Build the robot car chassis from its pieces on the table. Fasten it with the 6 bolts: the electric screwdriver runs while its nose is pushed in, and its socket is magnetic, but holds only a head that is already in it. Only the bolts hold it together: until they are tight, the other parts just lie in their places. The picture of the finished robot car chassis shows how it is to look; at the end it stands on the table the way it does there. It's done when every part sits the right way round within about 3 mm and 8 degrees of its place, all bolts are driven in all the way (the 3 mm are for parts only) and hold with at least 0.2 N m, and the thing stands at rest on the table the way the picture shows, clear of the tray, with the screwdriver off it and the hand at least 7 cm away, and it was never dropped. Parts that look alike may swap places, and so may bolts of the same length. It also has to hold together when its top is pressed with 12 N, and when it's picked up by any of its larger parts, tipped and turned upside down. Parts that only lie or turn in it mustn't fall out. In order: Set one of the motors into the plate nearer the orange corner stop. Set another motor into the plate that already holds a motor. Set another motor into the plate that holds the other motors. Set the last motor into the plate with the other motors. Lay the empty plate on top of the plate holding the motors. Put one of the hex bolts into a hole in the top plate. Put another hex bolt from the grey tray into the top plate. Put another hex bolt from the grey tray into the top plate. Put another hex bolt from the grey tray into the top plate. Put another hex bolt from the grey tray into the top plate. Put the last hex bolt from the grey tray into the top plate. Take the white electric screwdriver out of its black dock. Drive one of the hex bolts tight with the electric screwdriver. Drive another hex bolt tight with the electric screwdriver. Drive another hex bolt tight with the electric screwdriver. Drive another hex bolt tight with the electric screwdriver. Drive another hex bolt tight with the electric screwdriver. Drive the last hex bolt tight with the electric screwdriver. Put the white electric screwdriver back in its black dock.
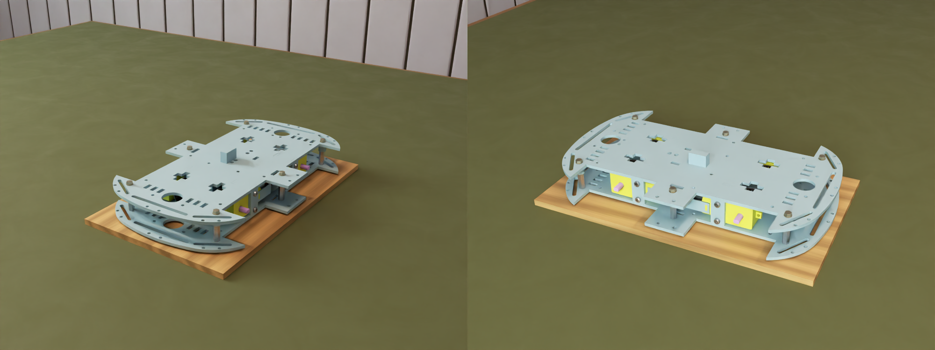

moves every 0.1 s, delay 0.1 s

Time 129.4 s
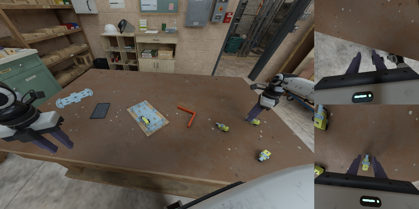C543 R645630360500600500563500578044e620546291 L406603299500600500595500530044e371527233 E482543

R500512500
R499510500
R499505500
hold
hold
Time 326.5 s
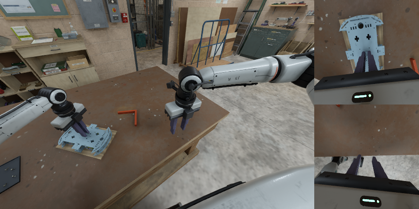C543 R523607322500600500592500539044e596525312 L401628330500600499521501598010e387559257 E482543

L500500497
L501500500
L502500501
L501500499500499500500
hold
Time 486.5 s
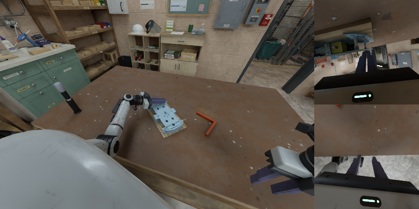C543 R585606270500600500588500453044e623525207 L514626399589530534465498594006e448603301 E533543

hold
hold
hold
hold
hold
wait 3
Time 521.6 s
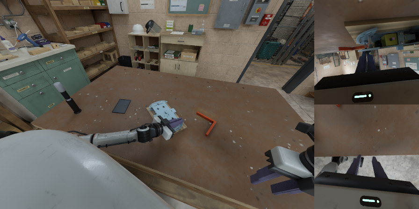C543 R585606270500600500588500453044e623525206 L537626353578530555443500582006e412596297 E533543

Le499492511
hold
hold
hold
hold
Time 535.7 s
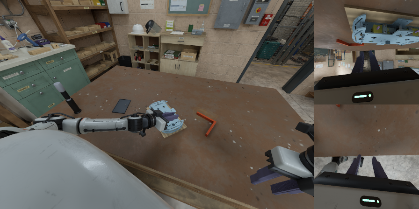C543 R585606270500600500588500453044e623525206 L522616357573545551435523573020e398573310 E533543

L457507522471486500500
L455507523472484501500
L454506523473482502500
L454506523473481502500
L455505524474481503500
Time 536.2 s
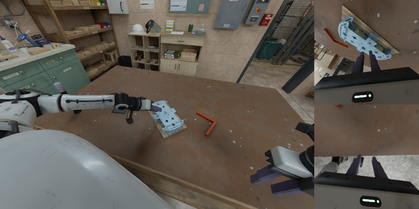C543 R585606270500600500588500453044e623525206 L497620370559570540419551529020e391553312 E533543

L456505523475480504500
L457505522476478504500
L456504521478477505500
L455503521480476506500
L454503522481475508500
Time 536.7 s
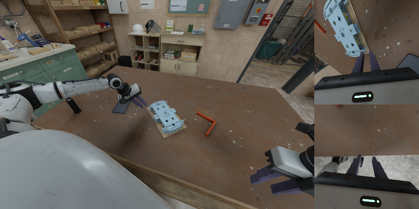C543 R585606270500600500588500453044e623525206 L472622383539589524416545471020e393552315 E533543

L454505522481475509500
L454505521483475509500
L455504520485474510500
L458506520487475511500
L463510518489478511500
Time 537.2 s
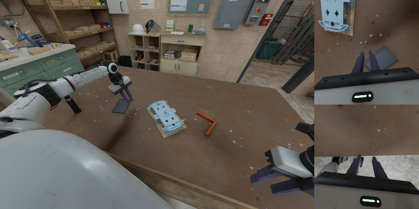C543 R585606270500600500588500453044e623525206 L449624393519598507434518427020e402555321 E533543

L473515513493484509500
L484517508497490507500
L491519505499495505500
L495518504
L498511502
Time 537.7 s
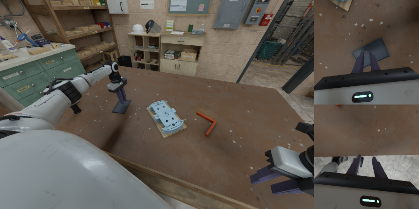C543 R585606270500600500588500453044e623525206 L437632399505600497455500410020e416559328 E533543

hold
L500501500
hold
hold
hold
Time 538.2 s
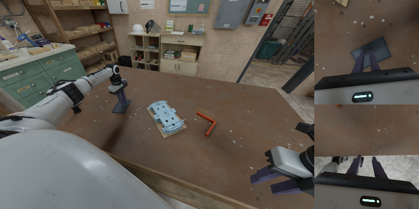C543 R585606270500600500588500453044e623525206 L436634400505600498455500411020e416559328 E533543

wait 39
L500500500500499500494
L500502500500497500500
L500505500500495500500
L501505500500496500504
L501504500
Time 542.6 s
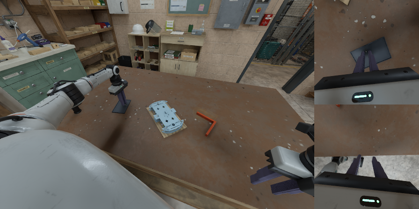C543 R585606270500600500588500453044e623525206 L436636400505600498460500408014e416560328 E533543

L500503500
L500503500
L500502500
L500502500
L500502500
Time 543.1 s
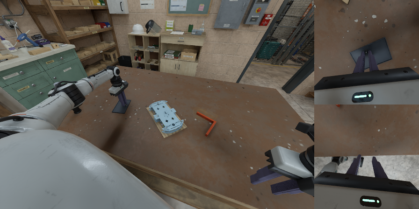C543 R585606270500600500588500453044e623525206 L436637400505600498460500408014e417560328 E533543

L500502500500500500486
hold
hold
hold
hold
hold
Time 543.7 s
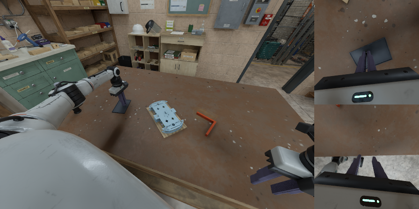C543 R585606270500600500588500453044e623525207 L436638400505600498460500408006e417560328 E533543

L500502500
L500503500
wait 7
Le509516497
hold
hold
hold
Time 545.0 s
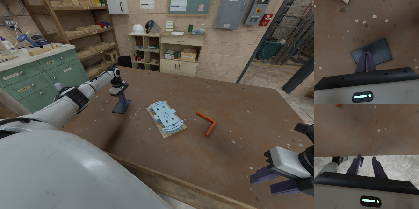C543 R585607270500600500588500453044e623525207 L437638400505600499460501408006e419565327 E533543

hold
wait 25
L500496499499499500500
L501485498499497500500
L509476498501489497500
L519474496501479494500
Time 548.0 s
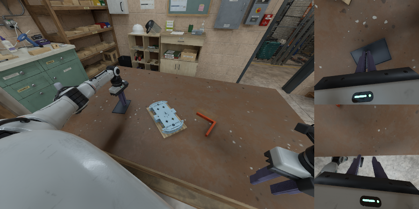C543 R585606270500600500588500453044e623525206 L437634399506600499464501407006e416564326 E533543

L525480495500472492500
L526489494499470491500
L525495493498469490500
L525496493497469489500e488506492
L525497494496470489500
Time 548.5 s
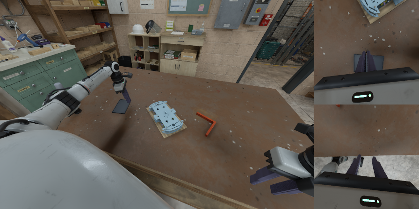C543 R585606270500600500588500453044e623526206 L451626396521598505519502402006e410567322 E533543

L525497494496470488500
L526496494495470488500
L525496494493470488500
L525497494492471487500
L526497493492472487500
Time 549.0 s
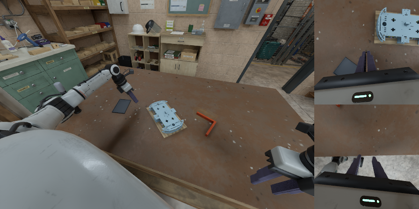C543 R585606270500600500588500453044e623525206 L465624393537592513568483429006e406571317 E533543

L526496493491472487500
L525496494490472486500
L525496495489473485500
L525496494488474485500
L526496493487474485500
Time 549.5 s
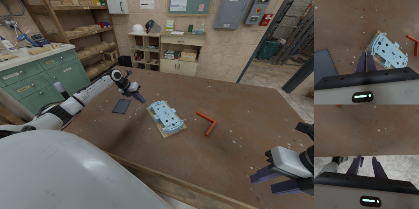C543 R585606270500600500588500453044e623525206 L479621389551583520585453478006e405577312 E533543

L525496494486475484500
L525496494485476484500
L525496494485476484500
L525496494485477483500
L525495494484478483500
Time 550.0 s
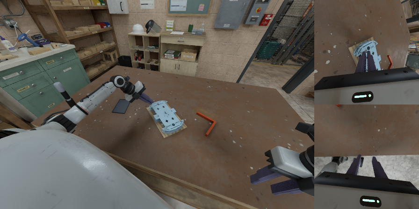C543 R585606270500600500588500453044e623525206 L493619386564572526565431532006e408586307 E533543

L524495493482479483500
L525496493482480483500
L525495493482481482500e511516488
L525495493481481481500
L524495493480482481500
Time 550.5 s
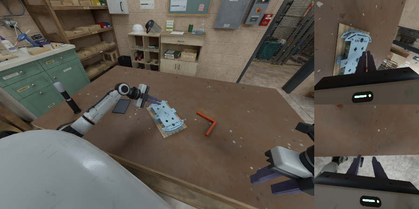C543 R585606270500600500588500453044e623525206 L505617382574560530525433570006e413593302 E533543

L524495493479483481500
L524496493479485482500
L524496494479486481500
L522499494480487482500
L519504495482489484500
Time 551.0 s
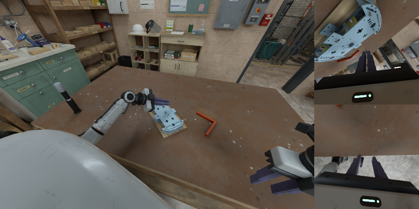C543 R585606270500600500588500453044e623525206 L519614379583544534480466592006e424603294 E533543

L515509496485492487500
L510514497489494491500
L506516498494496495500
L504516499497498497500
L502512499
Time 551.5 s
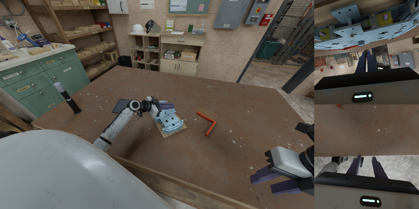C543 R585606270500600500588500453044e623525206 L527621376587534537462497592006e433609286 E533543

L500506500
hold
hold
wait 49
L500501500
L501503499
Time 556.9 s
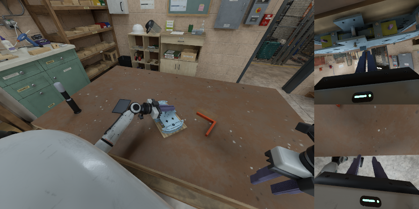C543 R585606270500600500588500453044e623525206 L527623376587534537462498592006e433609286 E533543

L501504499
L500503500
hold
L501500501
L501501501
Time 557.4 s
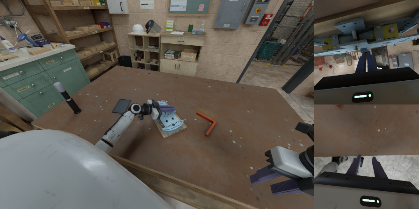C543 R585606270500600500588500453044e623525206 L527624376587534537462498592006e433609286 E533543

L500502501
L499501500
L498501500
L498502499
L499502497
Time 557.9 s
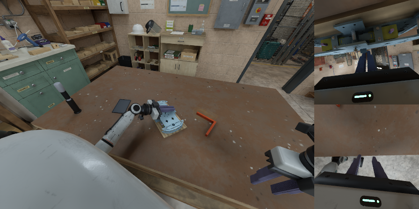C543 R585606270500600500588500453044e623525206 L527625377587533537462498592006e433609286 E533543

L501503497
L503503498
L503503499
L502503501
L501501502
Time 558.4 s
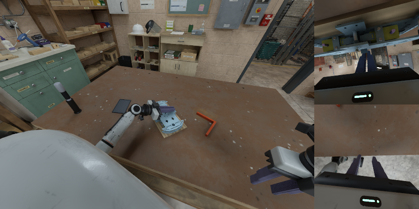C543 R585606270500600500588500453044e623525206 L527625376586534537461497592006e434609285 E533543

L500500503
L498501502
L498502500
L498503499
L499502497
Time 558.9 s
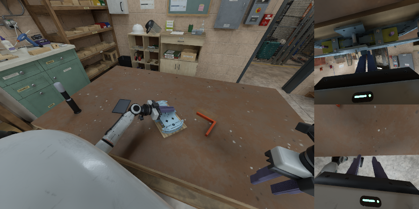C543 R585606270500600500588500453044e623525206 L527626376587533537462498592006e433609285 E533543

L500502498
L501503500
hold
L500503500
L500503500
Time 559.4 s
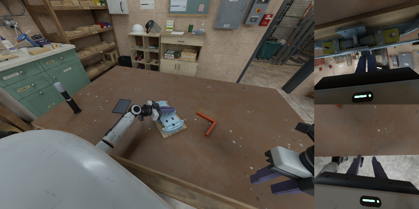C543 R585606270500600500588500453044e623525207 L527626376587533537462497592006e434609285 E533543

hold
hold
hold
Le512503495
hold
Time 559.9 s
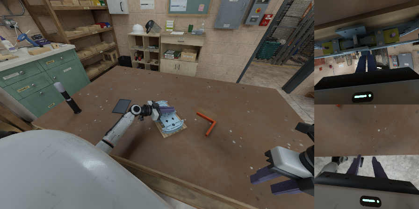C543 R585606270500600500588500453044e623525207 L527626376587533537462497592006e436610284 E533543

hold
hold
hold
hold
hold
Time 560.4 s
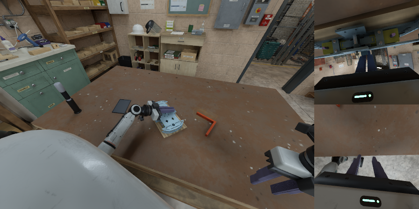C543 R585606270500600500588500453044e623525207 L527626376587533537462498592006e437610284 E533543

hold
hold
hold
hold
hold
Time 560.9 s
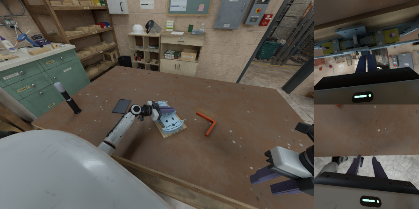C543 R585606270500600500588500453044e623525207 L527626376587533537462498592006e437610284 E533543

hold
hold
hold
hold
hold
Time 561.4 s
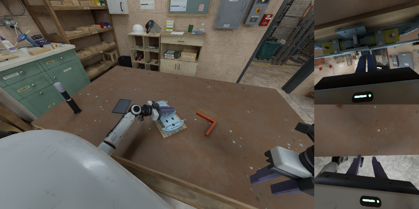C543 R585606270500600500588500453044e623525207 L527626376587533537462498592006e437610284 E533543

hold
hold
hold
hold
hold
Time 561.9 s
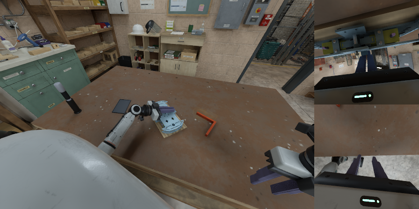C543 R585606270500600500588500453044e623525207 L527626376587533537462498592006e437610284 E533543

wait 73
L500503500499500501514
L500503500499500501508
hold
hold
hold
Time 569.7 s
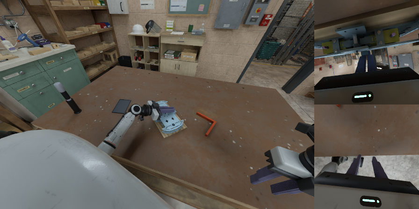C543 R585606270500600500588500453044e623525207 L527626377587533537461498592014e437610284 E533543

hold
L499500499
L496490497500501501500
L493479494501501504500
L488474490502503511500
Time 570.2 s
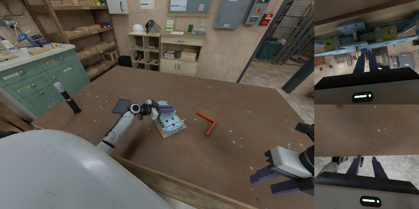C543 R585606270500600500588500453044e623525206 L525622375586536537462496592014e434610284 E533543

L484477485503505518500
L480483482504508524500
L478489479503510528500
L477493478503512530500
L477494478502514530500
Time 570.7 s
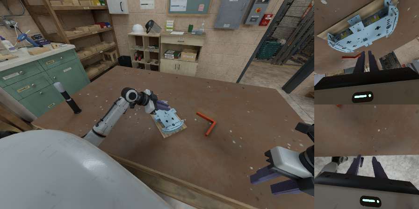C543 R585606270500600500588500453044e623525206 L516614366570565529480479596014e425604294 E533543

L476494478500515529500
L474494478498516529500
L475493477497517528500e508470536
L476492477496518527500e505463537
L476491478494518526500e504458536
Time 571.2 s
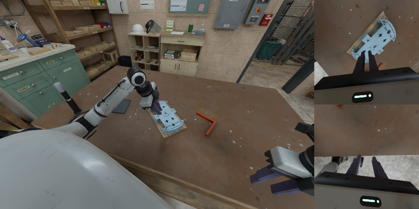C543 R585606270500600500588499453044e623525207 L501609352527595512525481595014e425585317 E533543

L477491481493517523500e506460530
L483492485493513518500e505467521
L488495489495508512500e502474514
L494498494497504505500
hold
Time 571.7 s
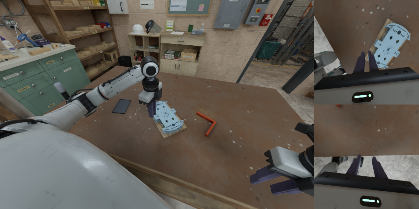C543 R585606270500600500588500453044e623525207 L492606345500600501547500588014e426569328 E533543

hold
hold
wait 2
B500500502
R499500503500499500500 L496500500 B500500512
R495500509500497500500 L487500501500497500500 B500500528
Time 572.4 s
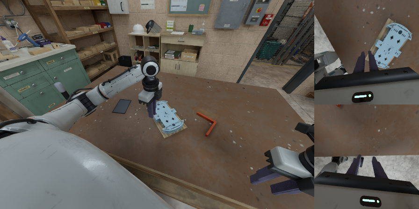C543 R585606270500600500588500453044e623525206 L492606345500600500547500588014e426569328 E533543

R489500517500495500500 L477500501500495500500 B500500545
R486500520500494500500 L473500500500494500500 B500500555
R488499517500495500500 L476500499500495500500 B500500558
R494499510500497500500 L486500499500497500500 B500500554
R500500501 L498500499 B500500544
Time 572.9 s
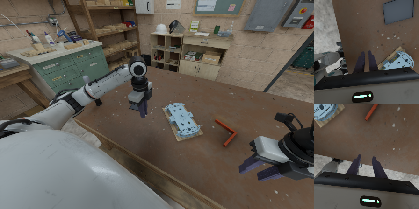C543 R580606279500600499592500461044e621525217 L481606345501600500539499592014e414567324 E533543

R506501492501502500500 L512500500499502500500 B500500527
R511501483501505500500 L524499501500505501500 B500500510
R513500479500507500500 L528499500500506501500
R511500483500506500500 L523500500500506501500
R506500491500503500500 L513501500
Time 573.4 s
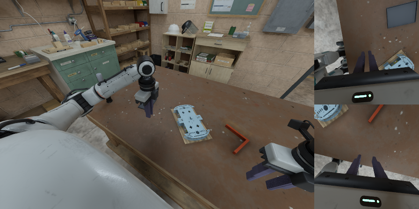C543 R584606271500600500589500454044e623526208 L491606345500600499546501589014e425569327 E533543

R502500496 L506500500
hold
L500500500
hold
hold
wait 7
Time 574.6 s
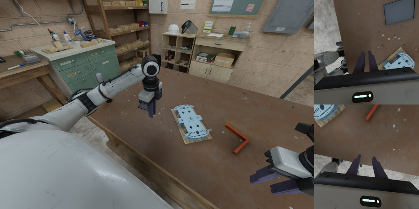C543 R585606270500600500588500453044e623526206 L493606345500600500546500589014e427570328 E533543

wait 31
L500500500500500500540
L495498504501501500540
L488494510502503501540e487487502
L478490517503506501540e476475503
L469486524504508501530e467466500
L464483527505509502500e464462497
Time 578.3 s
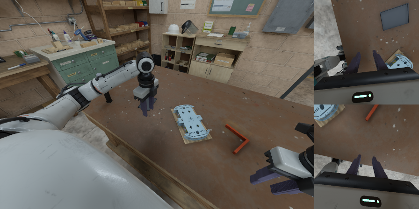C543 R585606270500600500588500453044e623526206 L485603351498600504552498585054e421564328 E533543

L463482527506510502500e467465494
L462482528505510502500
L461482529505509503500
L461482529506509503500
L462481528506510503500
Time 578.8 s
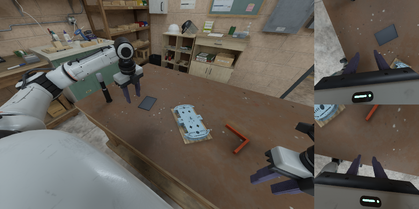C543 R585606270500600500588500453044e623526206 L464593367496599514567492573057e404548324 E533543

L463481528505510504500
L463482528505509504500
L463483529505509504500
L463483530506509505500e489489492
L462483529506509505500
